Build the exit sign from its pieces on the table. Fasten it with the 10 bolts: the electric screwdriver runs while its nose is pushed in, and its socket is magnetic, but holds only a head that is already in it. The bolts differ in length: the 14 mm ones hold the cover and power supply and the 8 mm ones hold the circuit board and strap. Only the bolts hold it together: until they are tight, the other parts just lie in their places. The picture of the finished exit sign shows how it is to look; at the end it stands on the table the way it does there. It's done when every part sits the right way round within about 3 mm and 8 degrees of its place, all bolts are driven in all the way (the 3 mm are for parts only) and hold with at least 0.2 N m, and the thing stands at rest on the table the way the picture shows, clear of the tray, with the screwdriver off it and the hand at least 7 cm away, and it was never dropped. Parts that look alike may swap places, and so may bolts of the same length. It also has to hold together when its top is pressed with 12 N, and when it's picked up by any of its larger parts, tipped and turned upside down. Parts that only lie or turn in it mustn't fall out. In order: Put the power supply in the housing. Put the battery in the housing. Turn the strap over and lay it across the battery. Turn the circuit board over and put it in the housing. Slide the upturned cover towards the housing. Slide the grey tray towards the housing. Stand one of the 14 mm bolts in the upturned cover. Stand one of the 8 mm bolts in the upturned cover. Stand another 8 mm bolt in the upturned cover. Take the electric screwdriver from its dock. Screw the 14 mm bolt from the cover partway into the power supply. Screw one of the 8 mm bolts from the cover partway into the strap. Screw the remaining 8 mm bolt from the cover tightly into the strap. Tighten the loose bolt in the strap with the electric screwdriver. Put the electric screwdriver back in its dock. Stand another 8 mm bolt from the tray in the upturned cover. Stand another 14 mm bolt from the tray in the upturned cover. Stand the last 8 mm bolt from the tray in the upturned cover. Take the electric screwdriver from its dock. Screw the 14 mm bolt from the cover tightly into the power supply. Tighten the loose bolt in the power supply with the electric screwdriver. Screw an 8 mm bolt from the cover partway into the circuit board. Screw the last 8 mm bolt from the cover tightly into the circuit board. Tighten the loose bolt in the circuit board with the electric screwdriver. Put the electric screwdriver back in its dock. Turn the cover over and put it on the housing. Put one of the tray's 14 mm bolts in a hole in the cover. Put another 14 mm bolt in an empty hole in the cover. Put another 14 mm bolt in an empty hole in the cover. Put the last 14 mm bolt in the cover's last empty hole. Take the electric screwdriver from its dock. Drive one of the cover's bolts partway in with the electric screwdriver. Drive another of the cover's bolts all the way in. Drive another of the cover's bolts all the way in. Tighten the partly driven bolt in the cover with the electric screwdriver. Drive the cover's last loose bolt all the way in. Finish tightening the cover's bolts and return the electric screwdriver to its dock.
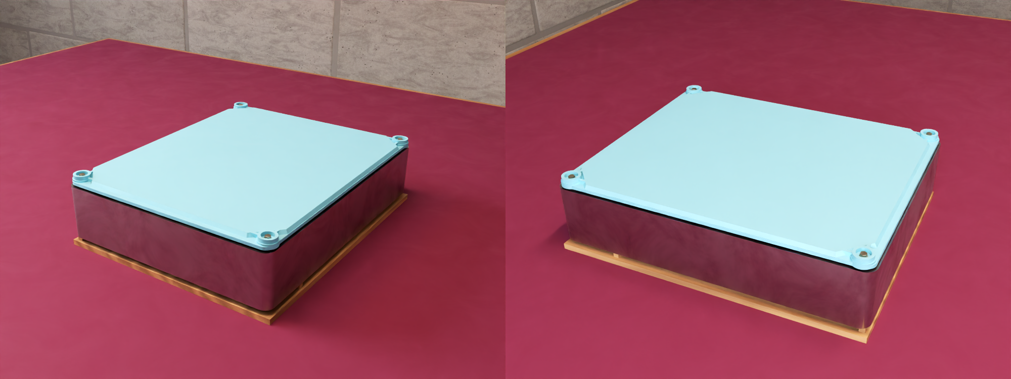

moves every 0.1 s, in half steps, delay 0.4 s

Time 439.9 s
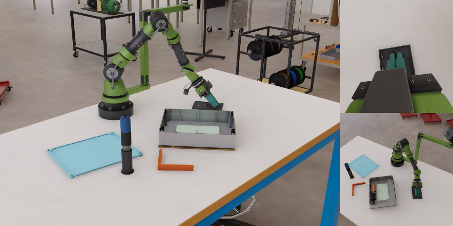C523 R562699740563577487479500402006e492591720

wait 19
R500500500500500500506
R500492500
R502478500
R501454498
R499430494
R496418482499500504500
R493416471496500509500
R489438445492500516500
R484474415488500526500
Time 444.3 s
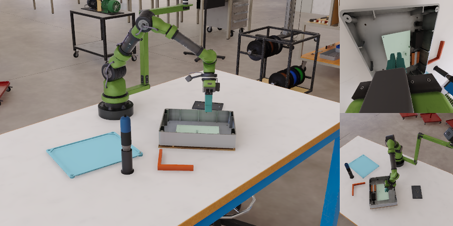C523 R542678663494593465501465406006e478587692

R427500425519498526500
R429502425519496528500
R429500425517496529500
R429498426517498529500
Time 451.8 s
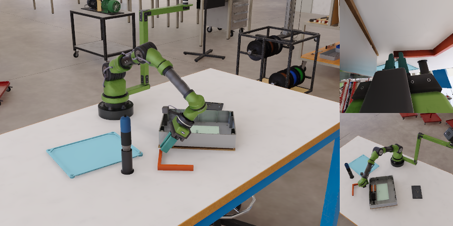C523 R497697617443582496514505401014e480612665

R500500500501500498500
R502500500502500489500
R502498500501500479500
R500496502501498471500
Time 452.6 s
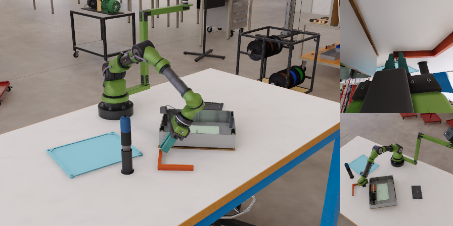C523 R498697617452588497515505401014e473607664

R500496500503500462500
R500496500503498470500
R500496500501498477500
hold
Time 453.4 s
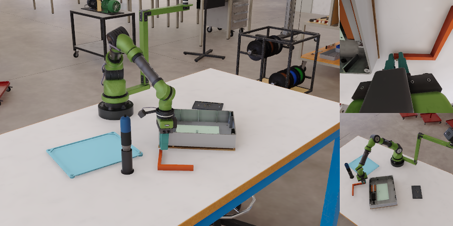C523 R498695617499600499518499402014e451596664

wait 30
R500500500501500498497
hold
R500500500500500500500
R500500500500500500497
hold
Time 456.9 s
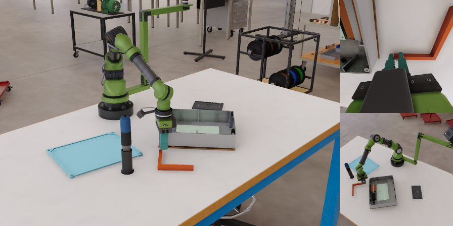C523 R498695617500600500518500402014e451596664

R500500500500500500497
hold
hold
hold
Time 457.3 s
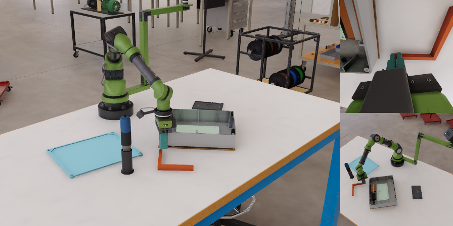C523 R498695617500600500518500402006e451596664

hold
R500500500500500500507
hold
hold
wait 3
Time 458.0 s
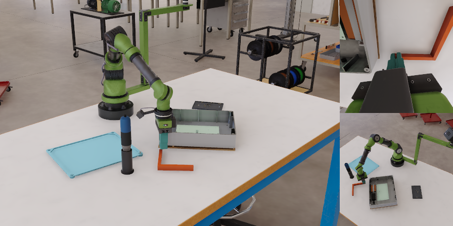C523 R498695617500600500518500402004e451596664

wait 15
R500498500500500500504
R500488500
R500472500
R500448500
R496428499500502500500
R465436490500512500500
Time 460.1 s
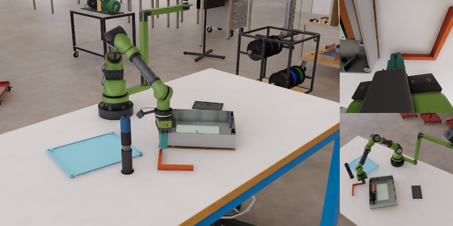C523 R498694617500600500518500402005e451596664

R425458481500524502500
R402482476500532502500
R395494476500534500500
R392500477500534500500e453492509
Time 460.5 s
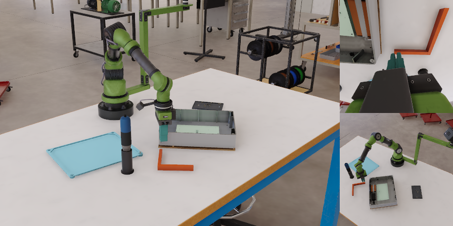C523 R497682617500600499517499401005e448590669

R390500477500534500500
R394504476500536500500e473496507
R395506474500536500500e486498503
R396502480500536500500e495496505
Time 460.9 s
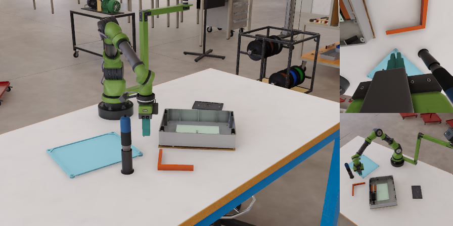C523 R476679612500600500493500400005e439587673

R395498490500536500500e496494509
R395496498500536502500e496492509
R394498505500536502500e494494508
R395500515500534500500e492494510
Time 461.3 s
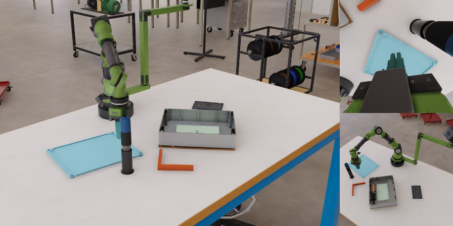C523 R452679607500600500467500406005e434586674

R393500524500534500500e492492510
R393500528500536500500e492496508
R398500529500536502500e490500502
R398502529500536502500e491504496
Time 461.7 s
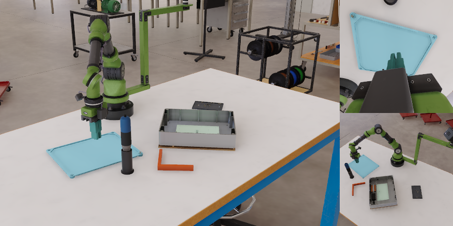C523 R429679607500600500443500418005e433585676

R398502529500536500500e489508490
R403512525500534500500e491516480
R413530523500530500500e489524470
R442552516500520500500
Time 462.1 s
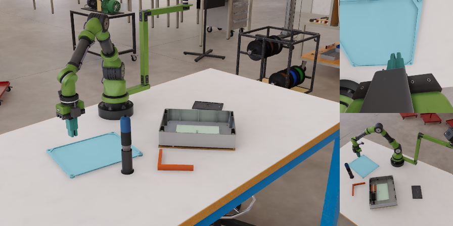C523 R407679613500600500423500436005e431585677

R476570510e493528469
R497564503e505526470
R502542500
R502520500
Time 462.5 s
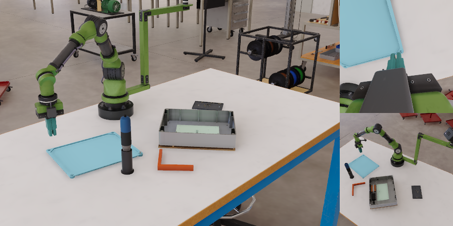C523 R387683618500600500410500456005e428589671

hold
hold
hold
hold
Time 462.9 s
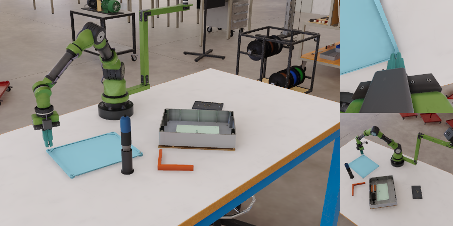C523 R385695619500600500410500457005e428593666

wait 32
R500502500
R499506502
R499508502
R498508500
R500506500
R500502500
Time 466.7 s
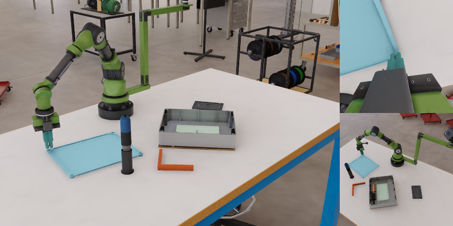C523 R385695619500600500410500457005e428593666

hold
hold
hold
hold
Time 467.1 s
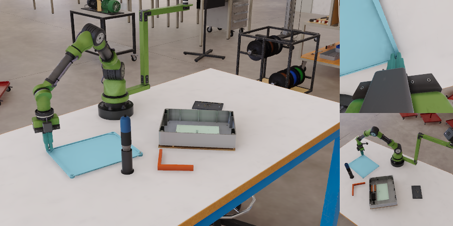C523 R385697619500600500409500457005e428594666

hold
R500502500
R500504498
hold
R500504500
hold
R500504500
R500504500
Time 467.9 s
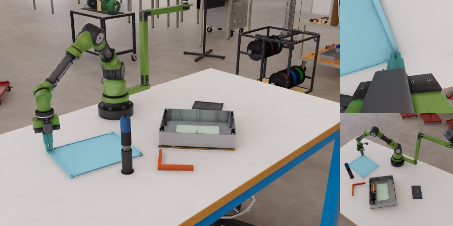C523 R385697619500600500410500457005e427594666

R500506500
R500506500
R500506498
R500506498
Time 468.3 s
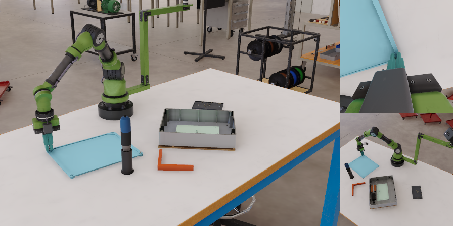C523 R385698619500600500410500457005e427595665

R500500500
hold
hold
hold
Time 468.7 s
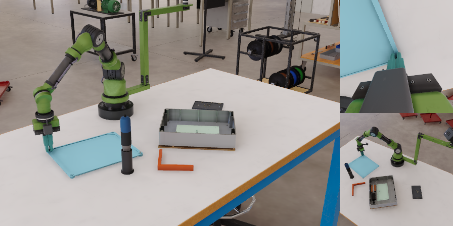C523 R385699619500600500409500458005e427595665

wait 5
R500498500
hold
hold
hold
hold
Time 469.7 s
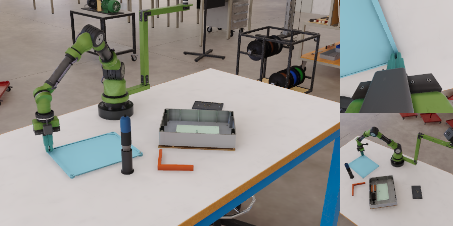C523 R385699619500600500410500457005e427595665

hold
hold
R500500500500500500514
R500500500500500500508
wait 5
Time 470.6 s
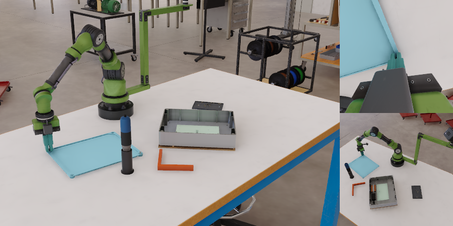C523 R385699619500600500410500457013e427595665

hold
hold
hold
hold
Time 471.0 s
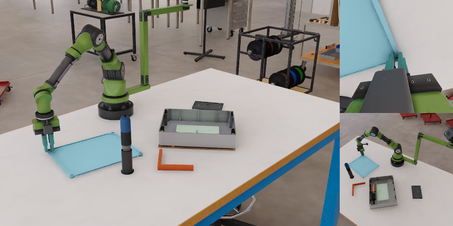C523 R385699619500600500410500457013e427595665

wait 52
R500498500
R500488500
R500474500500500500503
R500452498
R500432498
R502416500
R513410501502504500503
R542422494504510501496
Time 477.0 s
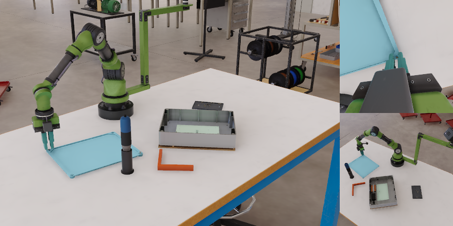C523 R385693619500600500410500457013e428592667

R571444487508518500500
R592470482510522498500
R601490484510526498506
R602502486512526497500
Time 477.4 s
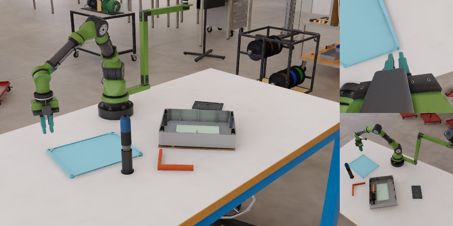C523 R389675618500600501408500461016e432586674

R602504488512526499500
R603502486510526500500
R606498481510526498500
R603496484510528498500
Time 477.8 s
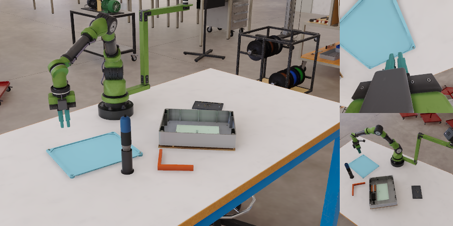C523 R410671615502600508402503478012e441585675

R603496492511528502500
R603496502511526504500
R606498512512526505500
R603498519510526508500e552508512
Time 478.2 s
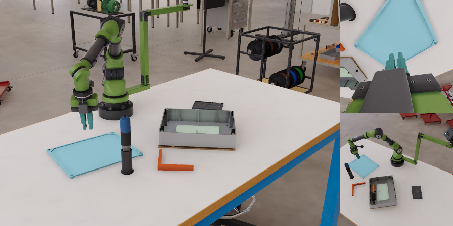C523 R433671611504599515400505499012e450588673

R599498526511526510500
R595498535511526512500
R593500544510526514500
R593500546510524516500
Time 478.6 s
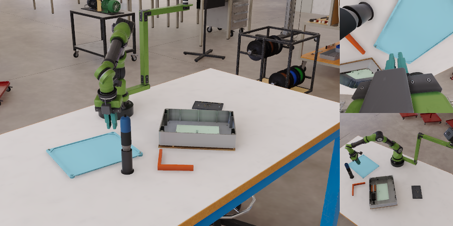C523 R455670613503597522402499519012e461590674

R595498545512524516500
R597498543510524516500
R597498545510524516500
R593496554508524517500
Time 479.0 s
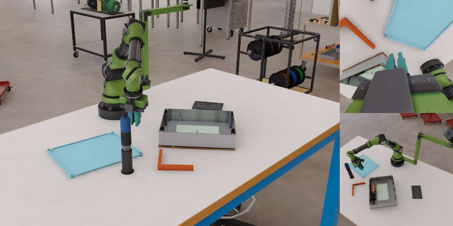C523 R476670622498596529408487537012e471591679

R587496563507524519500
R582498567503524522500e546514538
R576500568502524524500
R565502575500524525500
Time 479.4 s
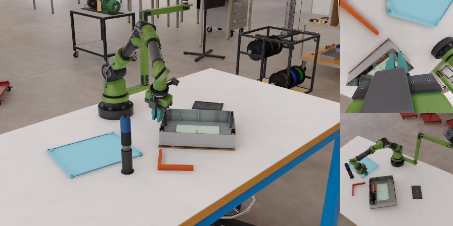C523 R497669632492593537419472551012e480594683

R556502581498522525500
R553502586496520528500
R552502588497520530500
R552500588497522530500
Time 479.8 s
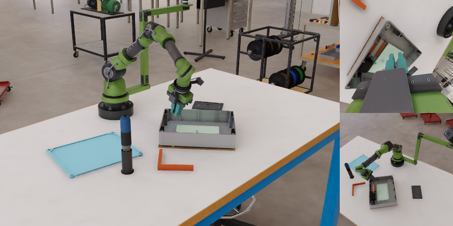C523 R513669648483590540435459564012e490597692

R550498589494522528500
R547496592492520529500
R543496593490520529500
R537498594488518528500e524520558
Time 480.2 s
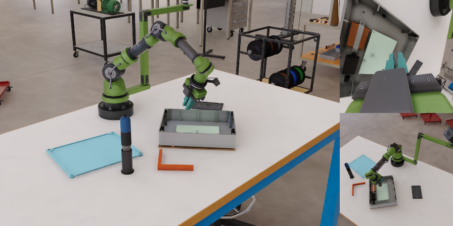C523 R525670667470586541457449574012e496599702

R531498593484518528500
R523498595480518527500
R516496595476516528500
R511498596475514526500e499500546
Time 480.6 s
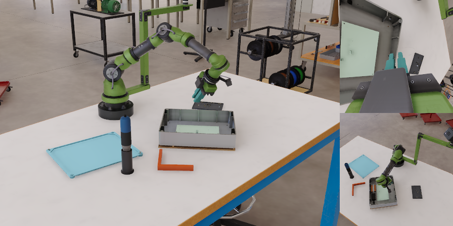C523 R534669687458582540479449583012e502603714

R504500596474514527500e493494530
R499500601472516527500e494496526
R498498603472516527500e497502523
R498496603472514527500e504510518
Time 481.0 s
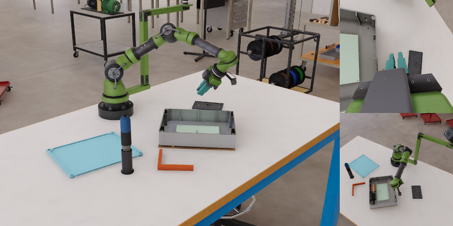C523 R538668708446578532500462593012e503605726

R499502599474514527500e511520512
R500528584476512522500e520534507
R501556566481510517500e526546504
R503574536490506511500e526546498
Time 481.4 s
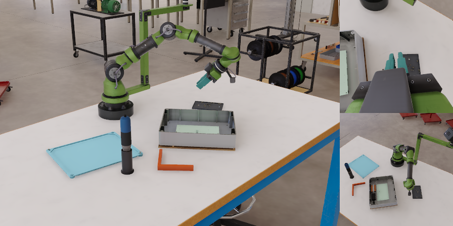C523 R538668730433571522516484598012e503605731

R503578512e522540491
R502564501
R500542502
R502520500
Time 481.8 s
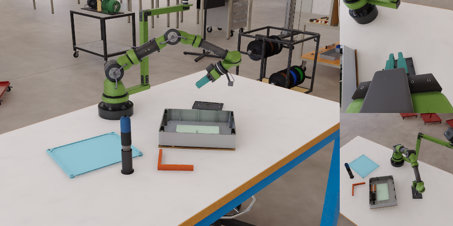C523 R538678744426564517523501597012e508614733

hold
hold
hold
hold
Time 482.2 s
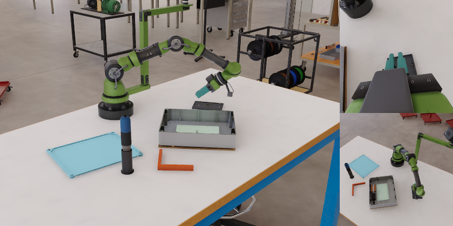C523 R538688744425564518524501597012e510619732

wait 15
R500504502
R499514502
R499524502
R498528500
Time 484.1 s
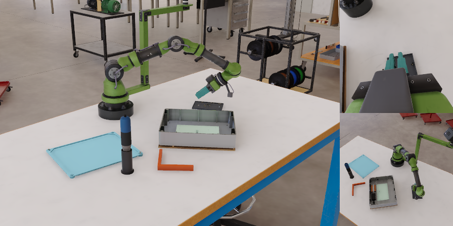C523 R538688744426564518524500597012e510619732

R498528500
R500524498
R500518500
hold
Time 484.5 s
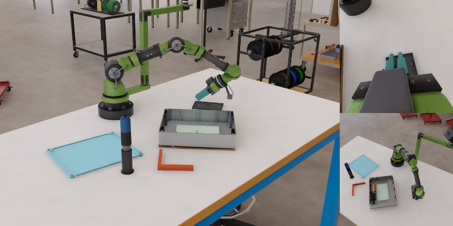C523 R538693745426564518524500597012e511621733

hold
hold
hold
hold
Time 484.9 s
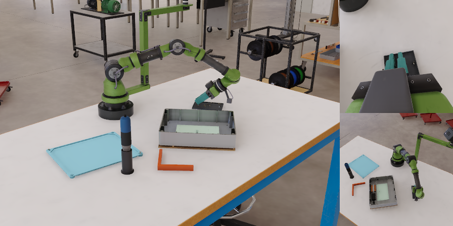C523 R538696745426564518524500597012e512623733

R500502500
R500506500
R500510498
R500510498
R502510500
R500510500
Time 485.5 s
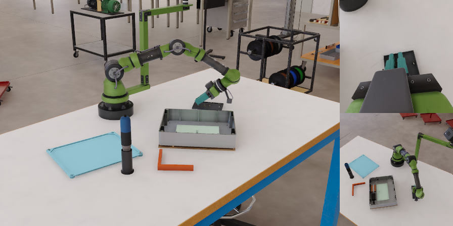C523 R538697745426564518524500597012e512623733

R500510500
R500500498
hold
R498500500
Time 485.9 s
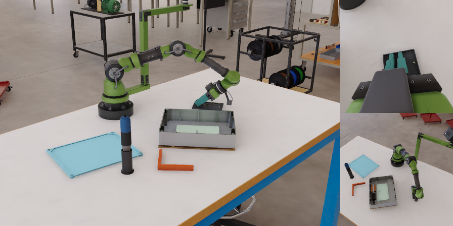C523 R538699745426564518524500597012e512625733

hold
hold
hold
hold
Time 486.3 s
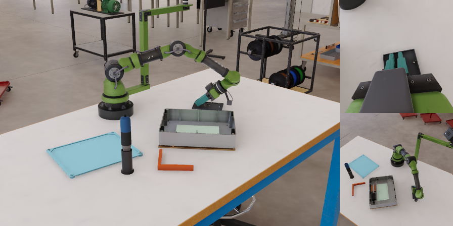C523 R538699744426564518524500597012e512625733

R500500500500500500497
hold
hold
R500500500500500500497
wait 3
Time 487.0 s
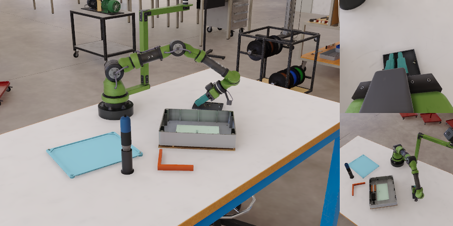C523 R538699744426564518524500597007e512624733

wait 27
R500488500
R500470500
R500444502e490466484
R502424501
R504416489507492494500
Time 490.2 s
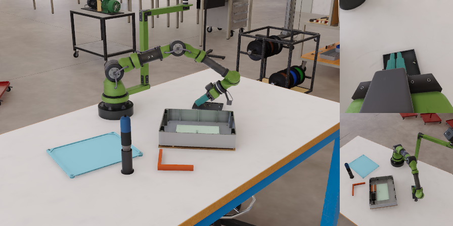C523 R538698744426564518524500597006e512624733

R502420475518482488500
R503448452530472480500
R505484433539464474500
R507502424542458469500
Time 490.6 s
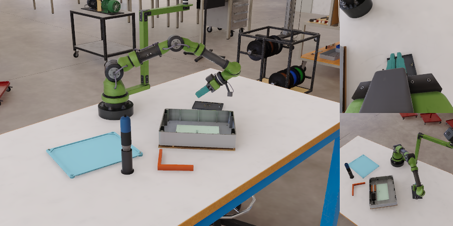C523 R538683744427566517521498598006e509615730

R508504422544456467500
R506504422542454469500
R504504421540452470500
R497502420536450469500
